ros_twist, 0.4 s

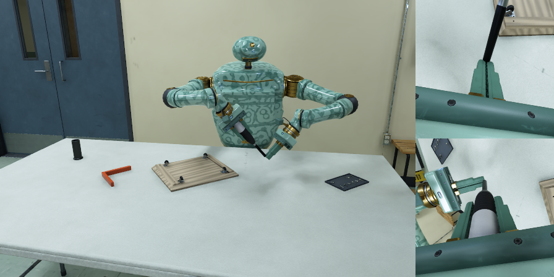R 580 -20 197, -16 62 -76, 20 -74 -64, 31. L 555 77 96, 18 -66 -73, -97 -26 0, 1. Base. Camera 1825 -62 578, -95 -9 -30, -9 100 -2

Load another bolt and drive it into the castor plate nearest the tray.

right_twist: {linear: {x: 0.002, y: -0.003, z: 0.006}, angular: {x: 0.00, y: 0.00, z: 0.00}}
right_gripper: {position: 0.000}
left_twist: {linear: {x: 0.000, y: 0.000, z: -0.002}, angular: {x: 0.00, y: 0.00, z: 0.00}}
left_gripper: {position: 0.013}
cmd_vel: {linear: {x: 0.000, y: 0.000}, angular: {z: 0.000}}
